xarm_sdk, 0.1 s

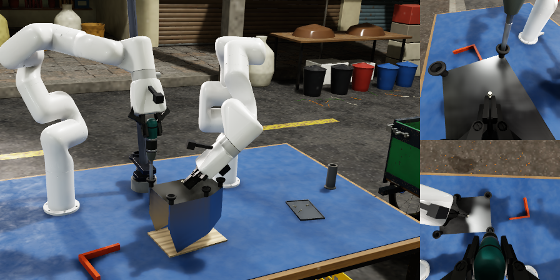R 353 -96 372, 39 2 -92, 4 -100 -1, 34. L 414 17 206, -18 -69 -70, -97 26 0, 2. Camera 1766 -600 882, -84 42 -34, 43 90 5
right.set_servo_cartesian([353.2, -96.4, 371.9, -179.4, -22.8, 2.1])
right.set_gripper_position(327)
left.set_servo_cartesian([414.0, 17.2, 205.7, -179.6, -45.3, -105.1])
left.set_gripper_position(17)

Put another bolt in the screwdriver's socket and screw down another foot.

right.set_servo_cartesian([352.3, -96.6, 382.9, -179.4, -22.6, 2.1])
right.set_gripper_position(2)
left.set_servo_cartesian([413.0, 17.0, 201.7, -179.9, -45.2, -104.9])
left.set_gripper_position(0)
